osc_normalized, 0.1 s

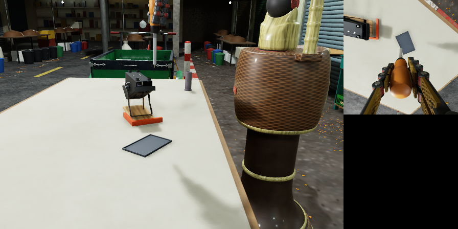R 536 371 410, 13 7 -99, -59 81 -2, 34. Base. Camera 454 1289 400, 3 -95 -31, -100 -3 1

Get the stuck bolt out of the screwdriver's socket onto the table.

[-0.045, 0.116, -0.006, 0.001, 0.000, 0.018, 0.72, 0.000, 0.000, 0.000]
